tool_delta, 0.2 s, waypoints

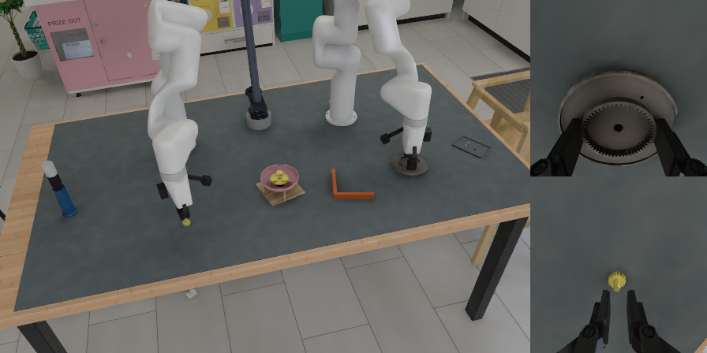R -314 1014 1019, 0 100 -1, 43 -1 -90, 18. L 452 1050 1264, 3 100 -7, 13 7 99, 75. Camera 1082, -4 66 75, 100 6 0

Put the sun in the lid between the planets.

R502498508500500505500 L500500500500500500491
